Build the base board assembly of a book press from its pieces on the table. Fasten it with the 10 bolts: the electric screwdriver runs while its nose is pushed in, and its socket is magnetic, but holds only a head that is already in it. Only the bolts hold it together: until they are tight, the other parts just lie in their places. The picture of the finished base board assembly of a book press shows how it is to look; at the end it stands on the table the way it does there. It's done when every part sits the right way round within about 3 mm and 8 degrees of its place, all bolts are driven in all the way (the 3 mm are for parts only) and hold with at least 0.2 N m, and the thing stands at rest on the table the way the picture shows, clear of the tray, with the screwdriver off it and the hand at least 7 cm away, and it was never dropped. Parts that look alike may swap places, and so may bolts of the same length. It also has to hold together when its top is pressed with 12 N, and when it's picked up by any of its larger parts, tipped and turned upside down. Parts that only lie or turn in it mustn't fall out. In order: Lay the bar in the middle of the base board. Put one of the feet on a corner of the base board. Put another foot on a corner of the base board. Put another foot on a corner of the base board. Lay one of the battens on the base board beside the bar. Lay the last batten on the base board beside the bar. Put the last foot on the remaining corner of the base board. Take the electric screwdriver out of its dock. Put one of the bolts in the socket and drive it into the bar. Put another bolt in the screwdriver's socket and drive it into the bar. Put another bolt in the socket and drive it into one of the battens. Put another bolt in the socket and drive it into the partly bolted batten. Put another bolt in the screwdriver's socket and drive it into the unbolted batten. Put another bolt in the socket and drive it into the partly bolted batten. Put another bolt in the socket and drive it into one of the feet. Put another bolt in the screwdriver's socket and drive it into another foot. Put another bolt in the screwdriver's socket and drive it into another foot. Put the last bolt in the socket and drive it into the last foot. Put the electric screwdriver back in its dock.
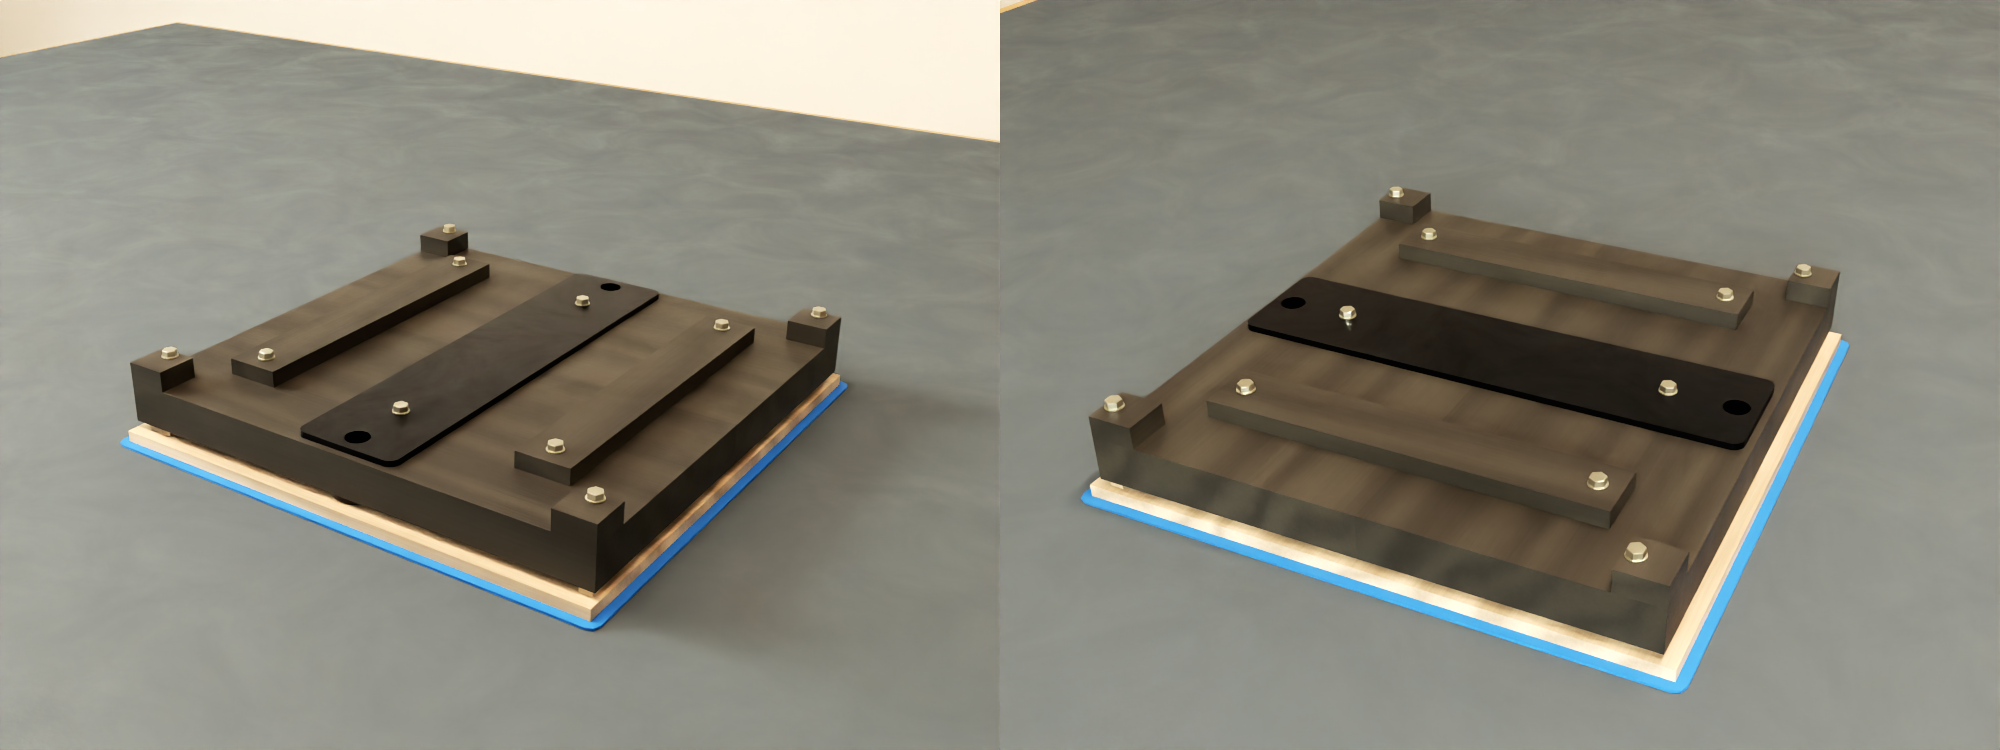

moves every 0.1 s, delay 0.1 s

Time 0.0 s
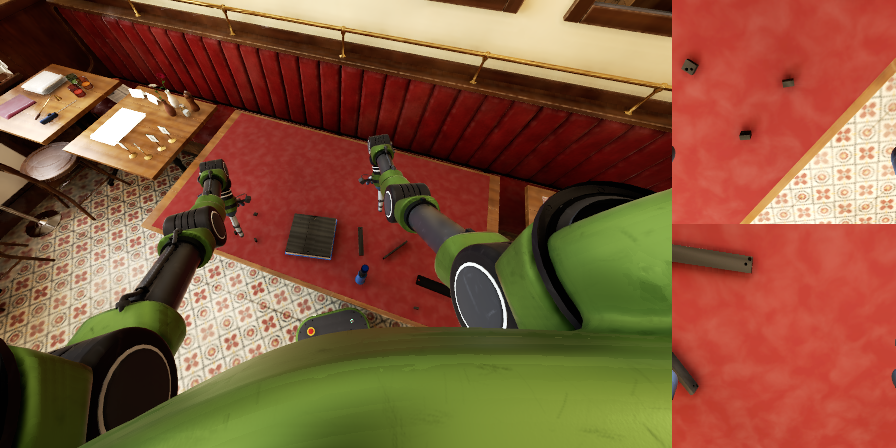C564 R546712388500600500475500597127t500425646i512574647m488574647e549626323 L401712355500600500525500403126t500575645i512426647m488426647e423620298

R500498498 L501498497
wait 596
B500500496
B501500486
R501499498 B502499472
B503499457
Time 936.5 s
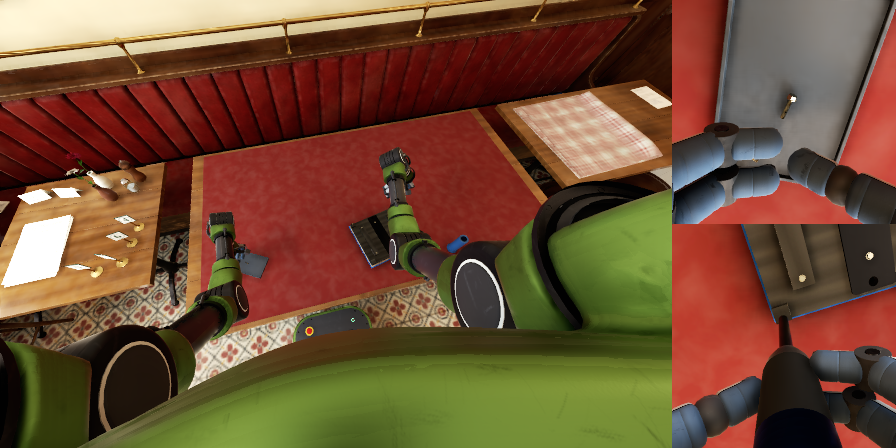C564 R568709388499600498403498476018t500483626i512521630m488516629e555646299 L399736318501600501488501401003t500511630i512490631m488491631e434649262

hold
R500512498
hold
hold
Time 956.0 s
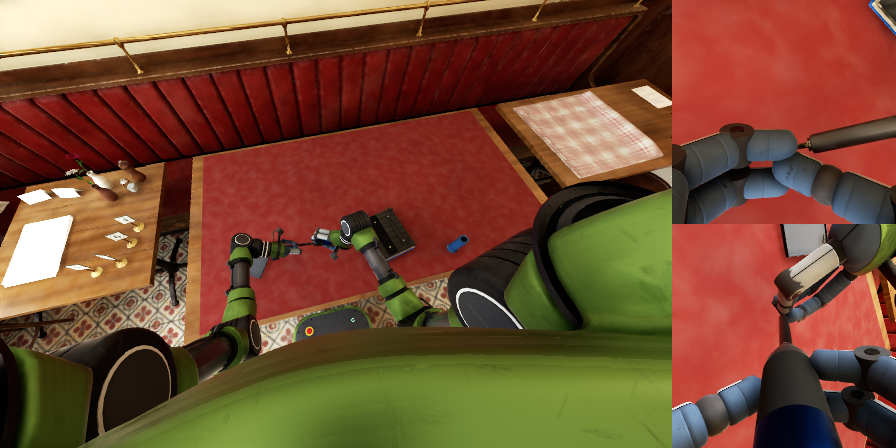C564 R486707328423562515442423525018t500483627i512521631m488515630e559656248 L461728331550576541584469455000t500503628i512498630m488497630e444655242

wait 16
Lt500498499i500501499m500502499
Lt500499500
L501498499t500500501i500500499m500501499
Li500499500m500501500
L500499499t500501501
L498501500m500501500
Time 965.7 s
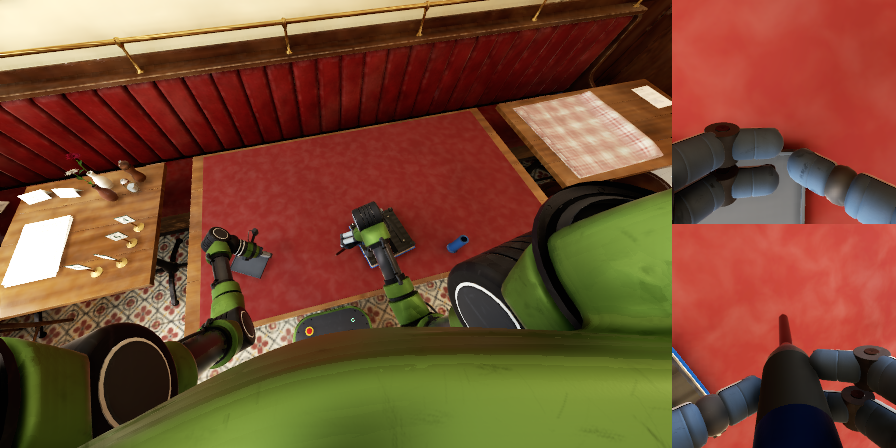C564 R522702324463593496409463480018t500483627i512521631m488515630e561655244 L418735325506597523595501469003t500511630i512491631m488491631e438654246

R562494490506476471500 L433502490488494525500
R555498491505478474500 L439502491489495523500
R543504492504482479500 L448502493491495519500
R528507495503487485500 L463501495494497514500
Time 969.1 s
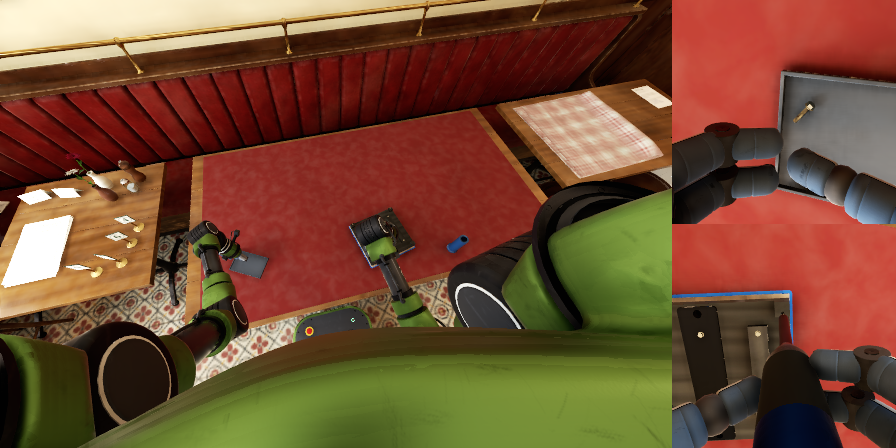C564 R543703321498600498413497451018t500483627i512521631m488515630e565654235 L392736321475597507593526474003t500511630i512491631m488491631e434652252

R501503499
R500504499
R500504499
R500503499
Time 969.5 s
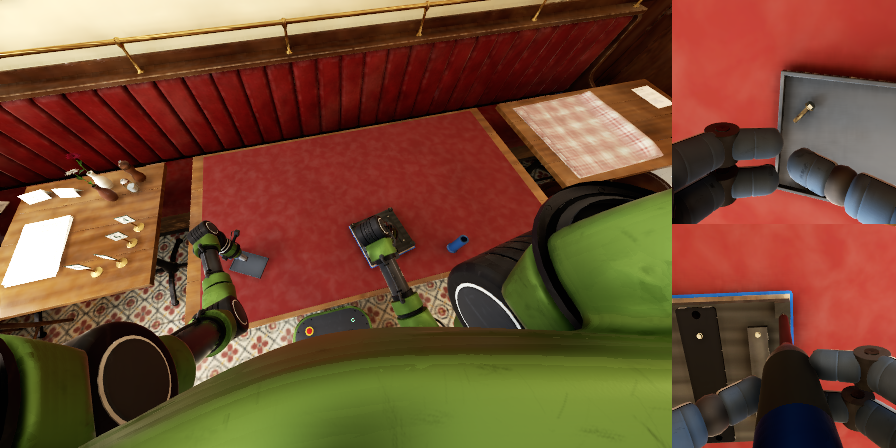C564 R543704321498600498413497451018t500483627i512521631m488515630e565654235 L392736321475597507593526474003t500511630i512491631m488491631e434652252

hold
hold
hold
hold
hold
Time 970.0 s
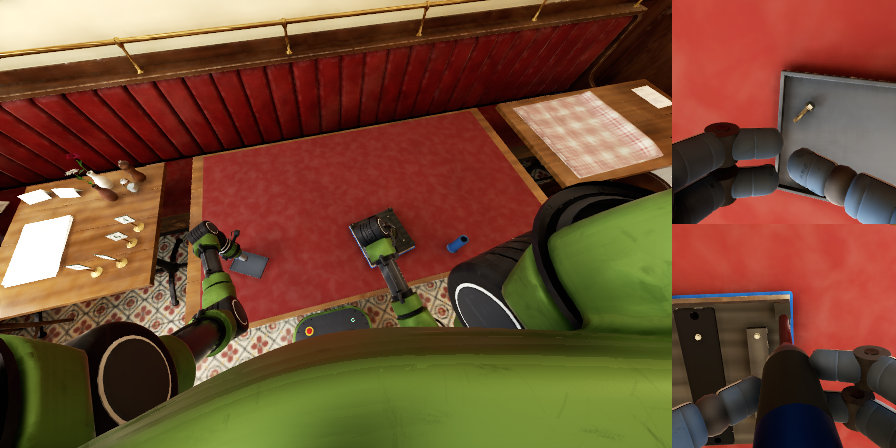C564 R543705321498600498413497451018t500483627i512521631m488515630e565654235 L392736321475597507593526474003t500511630i512491631m488491631e434652252

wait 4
R501501499
R501503499
R501504499
R500504499
R500503499
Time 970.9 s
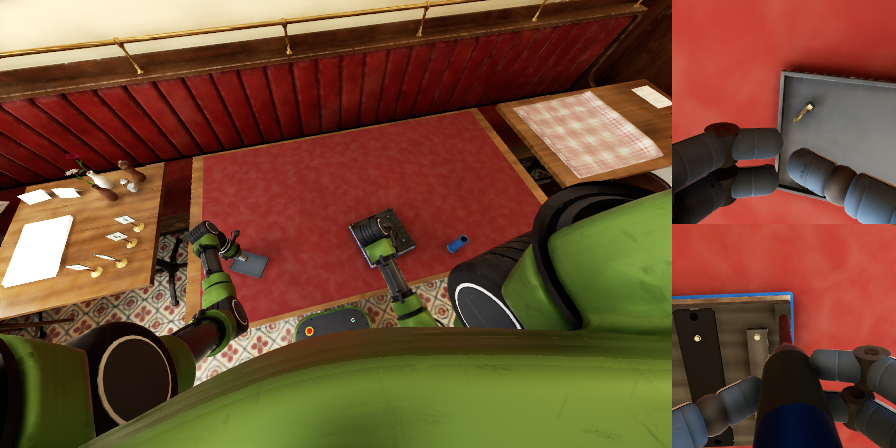C564 R543706321498600498413497451018t500483627i512521631m488515630e565654235 L392736321475597507593526474003t500511630i512491631m488491631e434652252

R500502500
R500502500
Ri500485493
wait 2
R501501499
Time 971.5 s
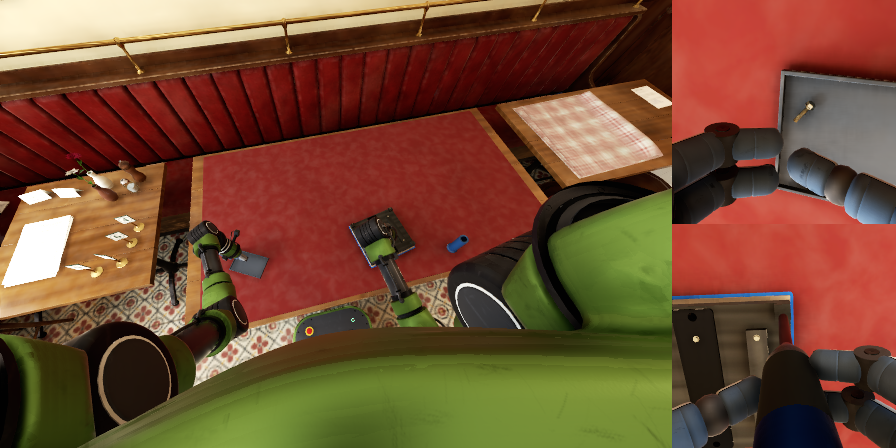C564 R543707322498600498413497451018t500483627i512521631m488515630e565654235 L392736321475597507593526474003t500511630i512491631m488491631e434652252

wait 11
Rt500513493
hold
hold
R500499499
R500498499
R500497500
hold
R500498500
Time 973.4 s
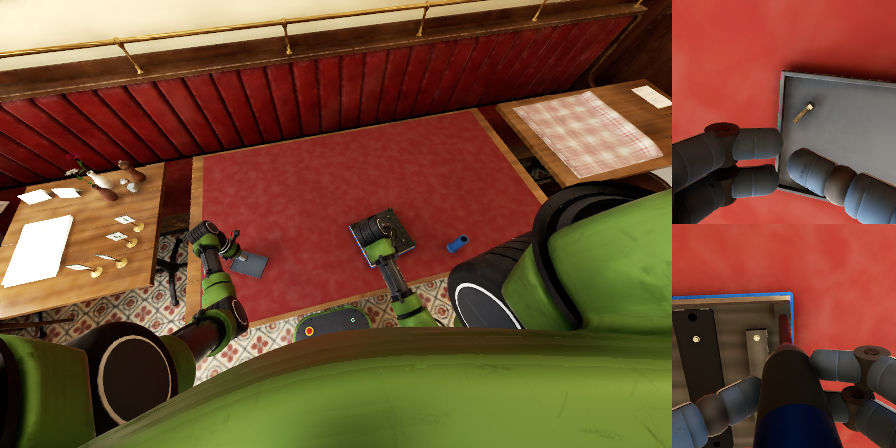C564 R543707321498600498413497451018t500483627i512521631m488515630e565654235 L392736321475597507593526474003t500511630i512491631m488491631e434652252

R500500499
R500502499t500512493
hold
R501502499
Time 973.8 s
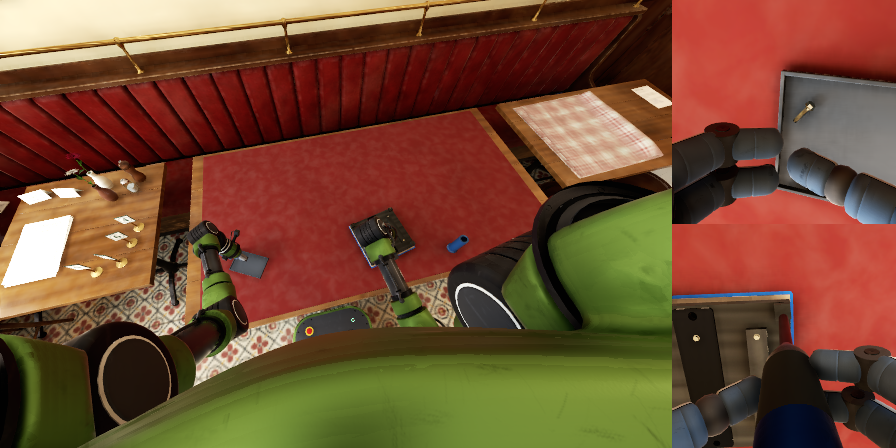C564 R543707322498600498413497451018t500483627i512521631m488515630e565654235 L393736321475597507593526474003t500511630i512491631m488491631e434652252

hold
R501502499
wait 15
R501501499
R501499498
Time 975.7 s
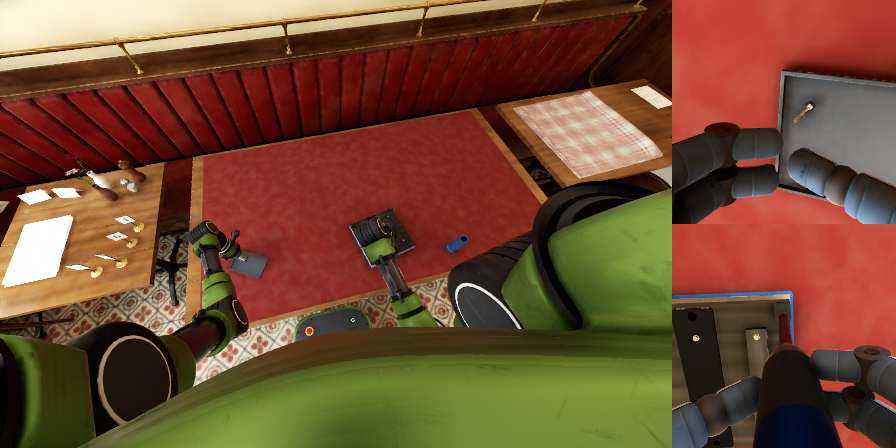C564 R543707322498600498413497451018t500483627i512521631m488515630e565654235 L392736321475597507593526474003t500511630i512491631m488491631e434652252

R501497498
hold
R501498499
R501499499
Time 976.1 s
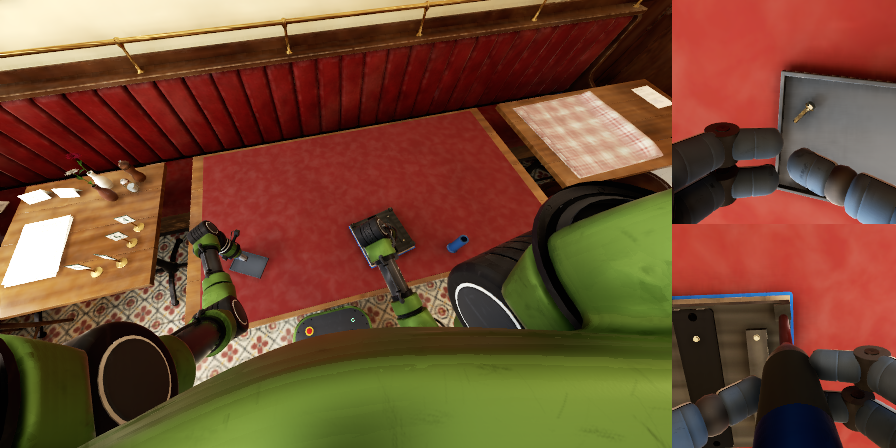C564 R543707321498600498413497451018t500483627i512521631m488515630e565654235 L392736321475597507593526474003t500511630i512491631m488491631e434652252

R501501499
R501502499
R500502500
hold
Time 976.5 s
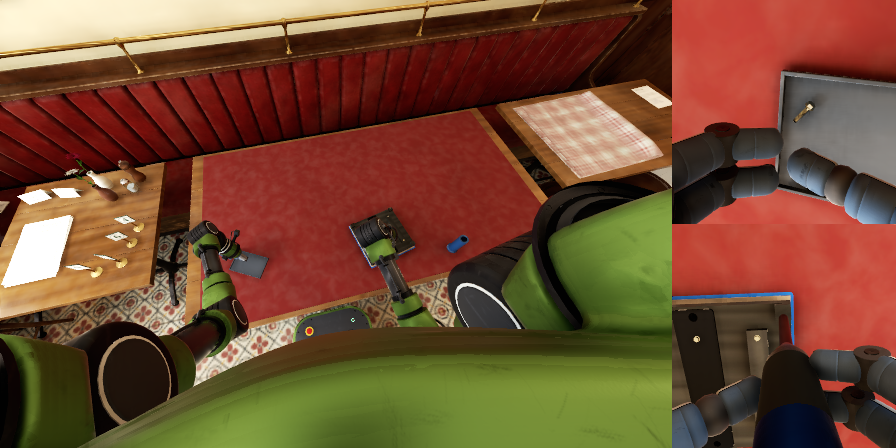C564 R544707321498600498413497451018t500483627i512521631m488515630e565654235 L392736321475597507593526474003t500511630i512491631m488491631e434652252

hold
hold
R501501499
hold
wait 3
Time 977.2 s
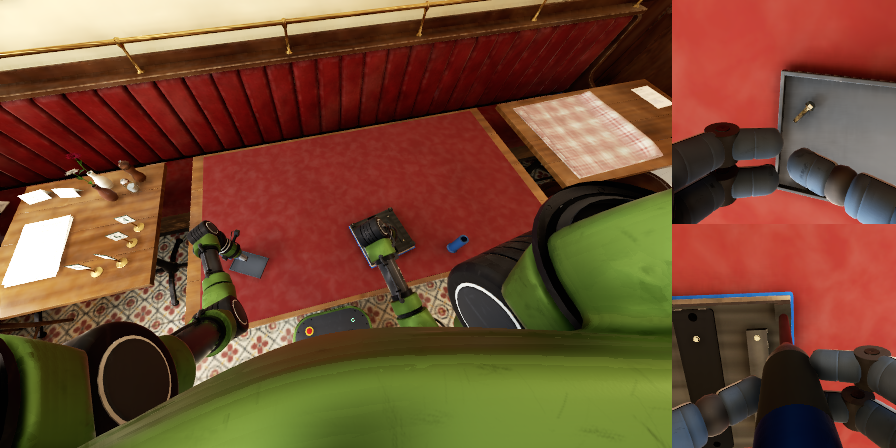C564 R544707321498600498413497451018t500483627i512521631m488515630e565654235 L392736321475597507593526474003t500511630i512491631m488491631e434652252

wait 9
R501500499
R501498499
R500497499
hold
R500498500
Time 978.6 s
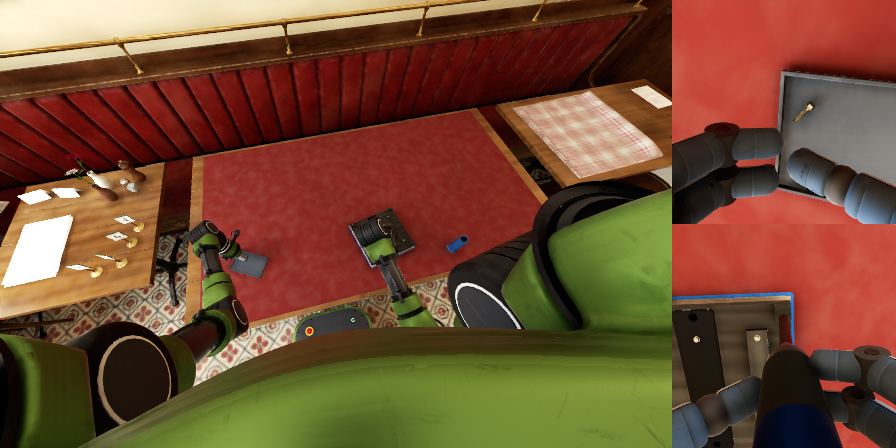C564 R544707321498600498413497451018t500483627i512521631m488515630e565654235 L392736321475597507593526474003t500511630i512491631m488491631e434652252

R500500499
R501501499
R501502499
R501502499
hold
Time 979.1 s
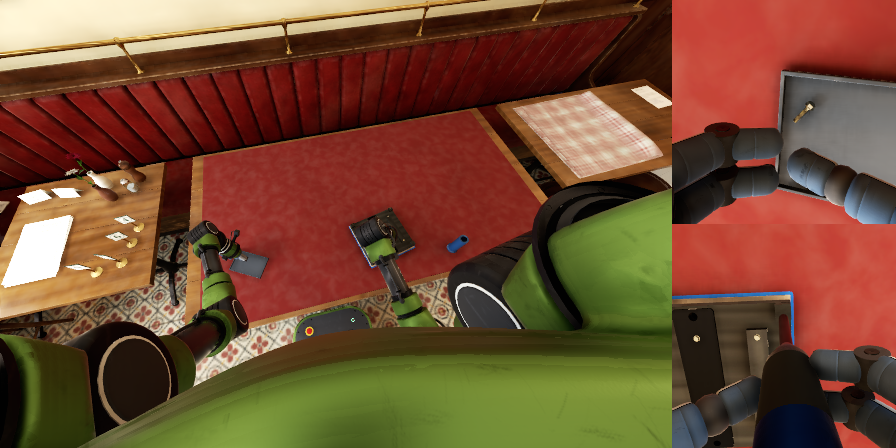C564 R544707321498600498413497451018t500483627i512521631m488515630e565654235 L393736321475597507593526474003t500511630i512491631m488491631e434652252

hold
Rt500513492
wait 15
R500500499
R500498499
R500497499
hold
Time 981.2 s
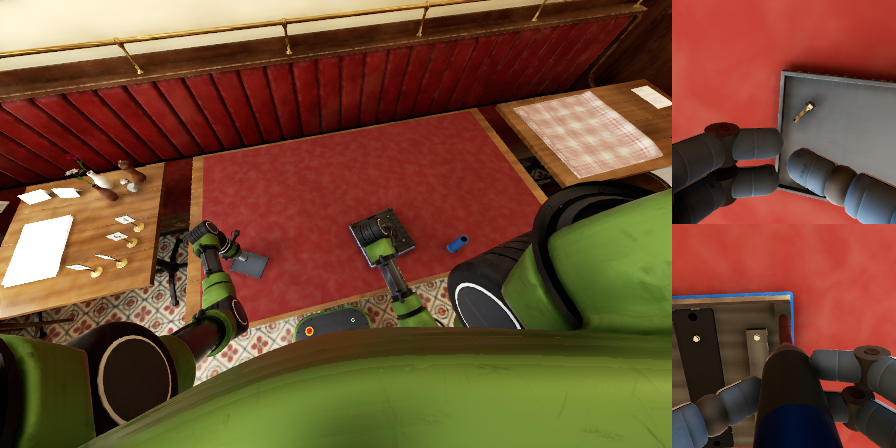C564 R543707321498600498413497451018t500483627i512521631m488515630e565654235 L392736321475597507593526474003t500511630i512491631m488491631e434652252

R500499499
R500500499
R500502499
R501502499
R501502499
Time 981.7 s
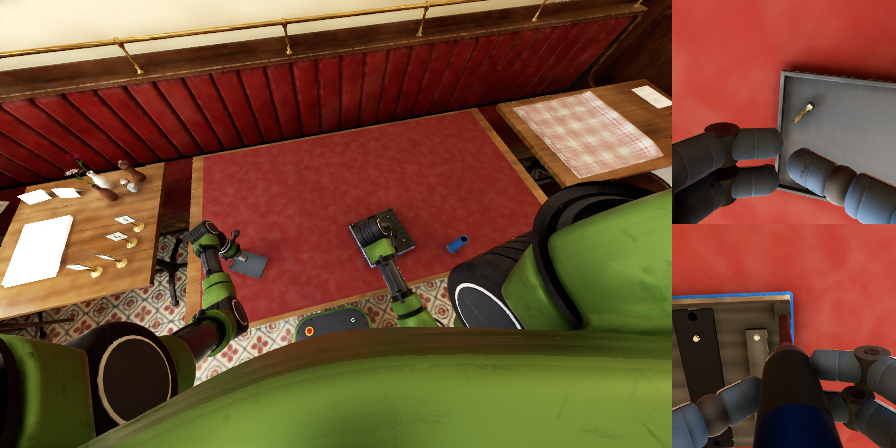C564 R543707321498600498413497451018t500483627i512521631m488515630e565654235 L393736321475597507593526474003t500511630i512491631m488491631e434652252

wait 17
R501500499
R501498499
R501497499
R501498499
R501499499
R501501499
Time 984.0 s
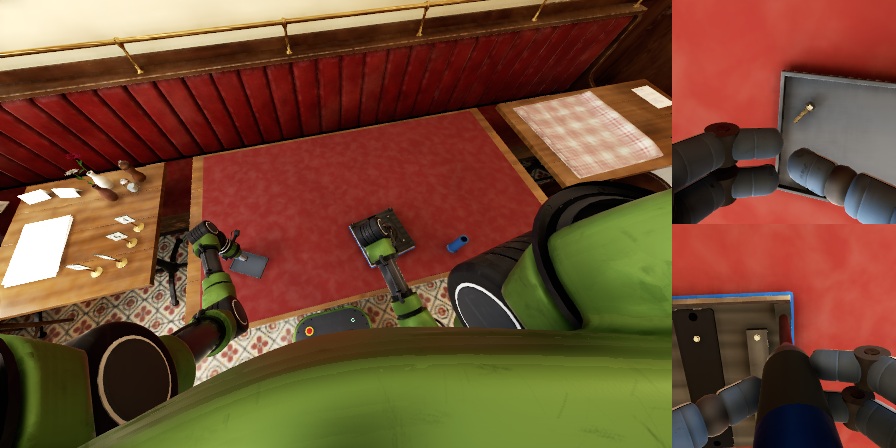C564 R543706321498600498413497451018t500483627i512521631m488515630e565654235 L392736321475597507593526474003t500511630i512491631m488491631e434652252

R500502499
R500502499
hold
hold
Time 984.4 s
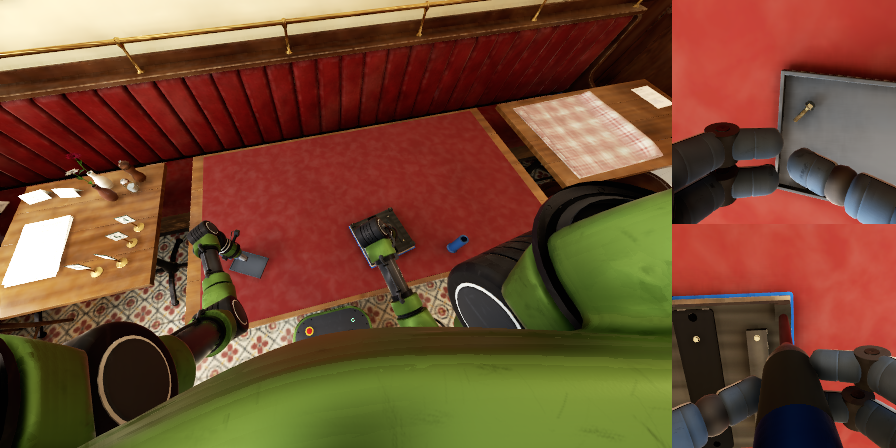C564 R544707321498600498413497451018t500483627i512521631m488515630e565654235 L393736321475597507593526474003t500511630i512491631m488491631e434652252

hold
hold
R501502499
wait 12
Rt500512493i500486494m500493496
R501504499t500509495i500488495m500495497
R501506499t500508497i500489496m500496498
R501508499t500507497i500490496m500497498
R500508499t500506497i500491496
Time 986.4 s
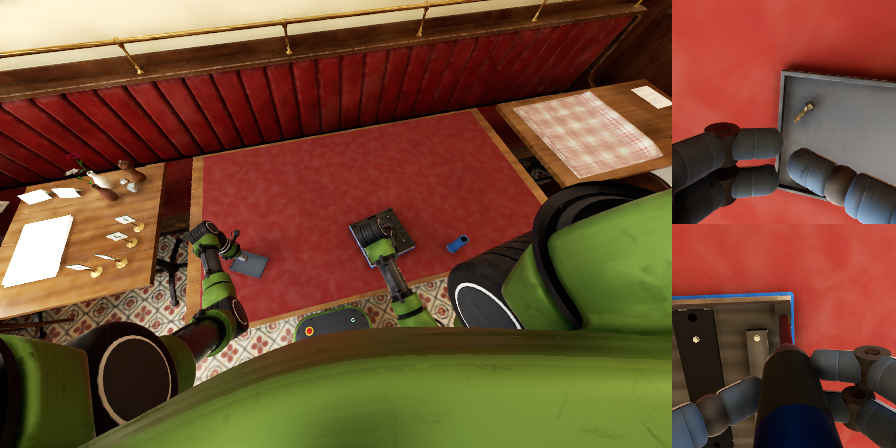C564 R544707322498600498413497451019t500483627i512521631m488516630e565654235 L393736321475597507593526474003t500511630i512491631m488491631e434652252

R500508499t500506498i500491497m500498499
hold
R501508498m500497499
R501509498t500507497
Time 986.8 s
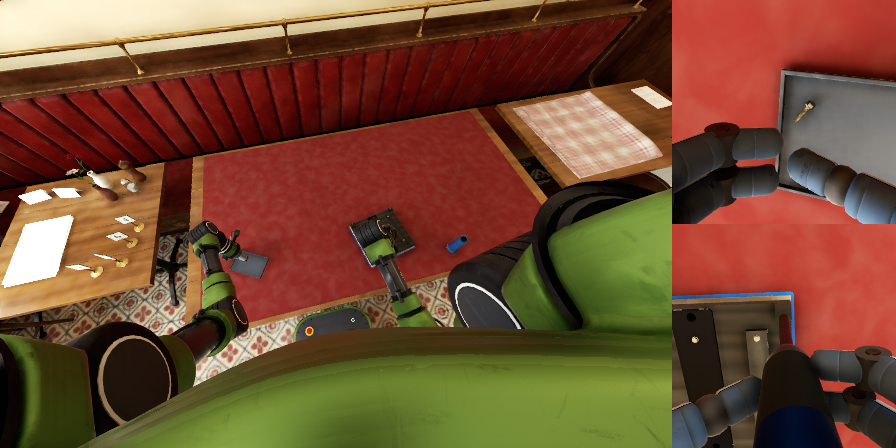C564 R544708322498600498413497451019t500483627i512522631m488516629e565654236 L393736322475597507593526474003t500511630i512491631m488491631e434652253

Rt500506497i500490496m500497498
R501509498
hold
R501509498t500508497i500489496m500496498
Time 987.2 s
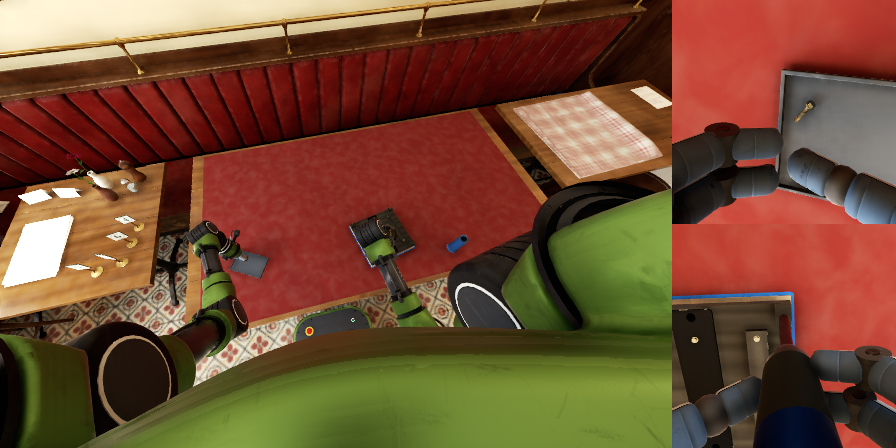C564 R544708322498600498413497451019t500483626i512522630m488516629e565654236 L393736322475597507593526474003t500511630i512491631m488491631e434652253

Rt500509496i500488496m500495498
R501510499
hold
Rt500510495i500487495m500493497
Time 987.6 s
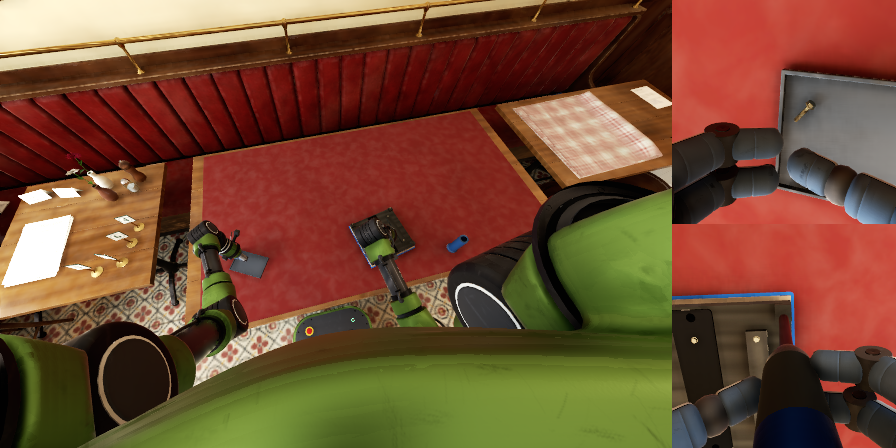C564 R544708322498600498413497451019t500483626i512522630m488516629e565654236 L393736322475597507593526474003t500511630i512491631m488491631e434652253

R501509498t500516490i500482492m500489494
Rt500517490m500488494
Ri500481492
hold
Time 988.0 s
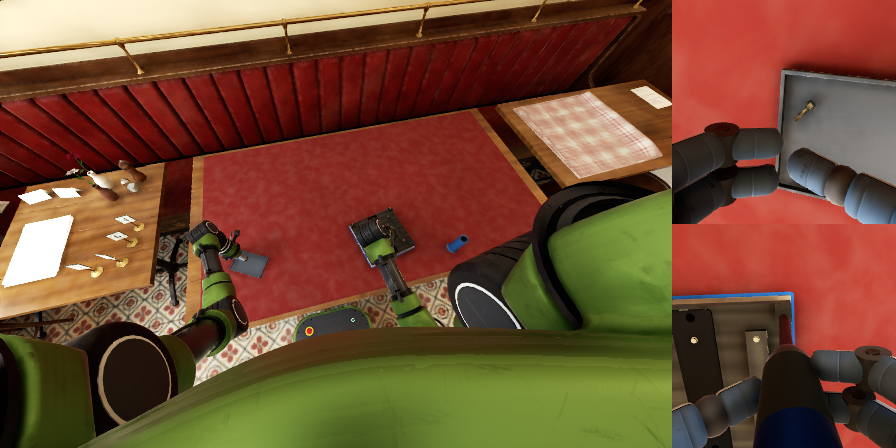C564 R544709322498600498413497451018t500484626i512522630m488515629e565654236 L393736322475597508593526474003t500511630i512491631m488491631e434652253

Rt500516490
Ri500482492m500489494
hold
Rt500515491
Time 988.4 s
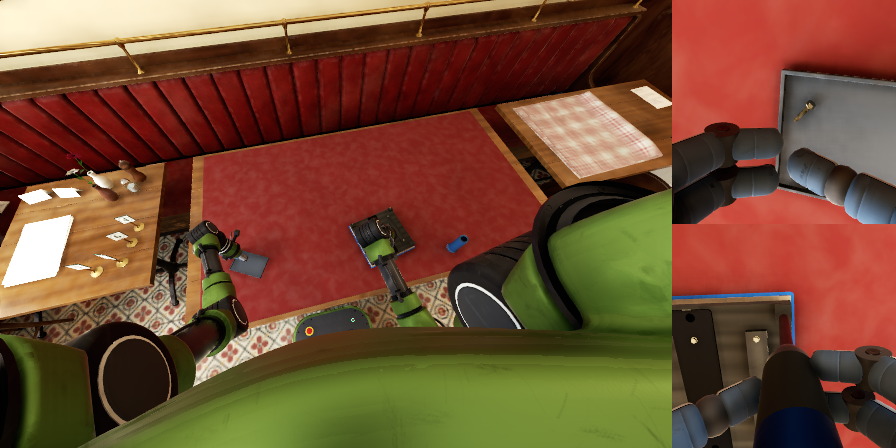C564 R543709322498600498413497451018t500484626i512522630m488515629e565654236 L393736322475597507593526474003t500511630i512491631m488491631e434652253

hold
R501509498
hold
hold
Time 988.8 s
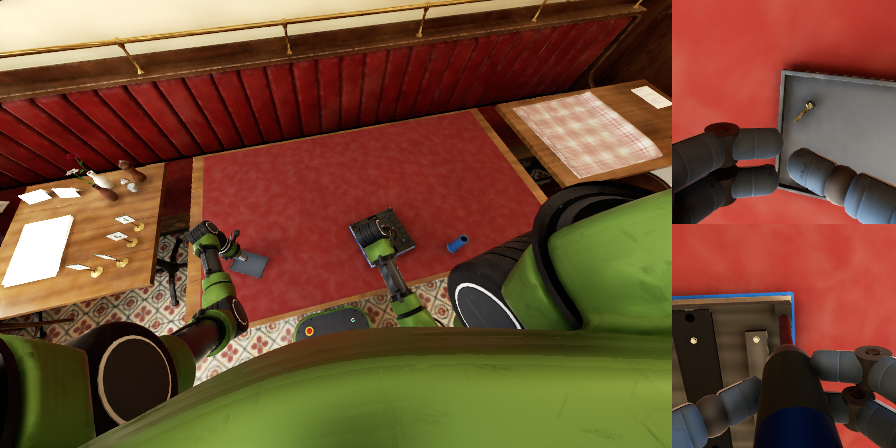C564 R543709322498600498413497451018t500484626i512522630m488515629e565654236 L393736322475597507593526474003t500511630i512491631m488491631e434652253

R501510498
hold
hold
hold
